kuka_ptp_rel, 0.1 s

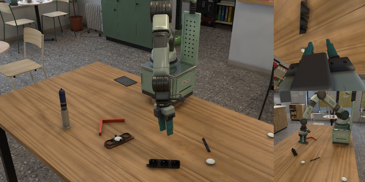R joints -34 47 4 103 9 24 46, 393 304 122, 2 16 -99, -29 -94 -16, 46. Camera 1294 986 883, -65 -62 -45, -69 73 -1

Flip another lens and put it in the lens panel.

PTP_REL {A1 -1.56, A2 0.62, A3 0.02, A4 -0.52, A5 4.14, A6 -1.26, A7 5.49}
